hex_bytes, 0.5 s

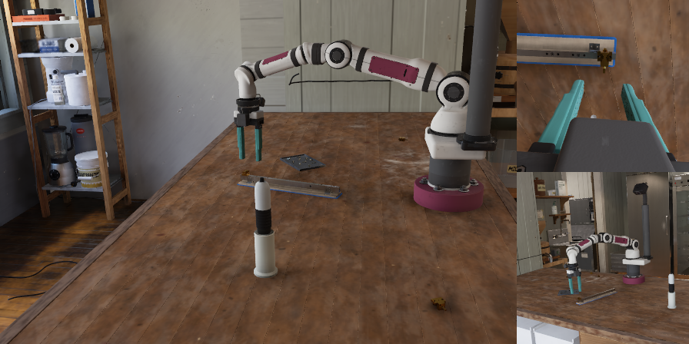R -42 440 1516, -1 100 -3, -86 1 52, 47. Camera 516, -1 31 95, 100 4 0

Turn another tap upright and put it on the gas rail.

2A870D7CE7D5988A7F6A0
